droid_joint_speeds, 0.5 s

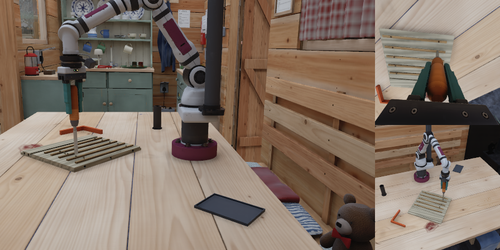R joints -11 27 93 -19 70 33, 413 80 944, -1 0 -100, 66 75 0, 30. Camera 188 1221 1149, -13 -97 -22, -99 12 2

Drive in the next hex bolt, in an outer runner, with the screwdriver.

[-0.11, -0.12, 0.14, 0.01, -0.02, 0.12, 1.00]
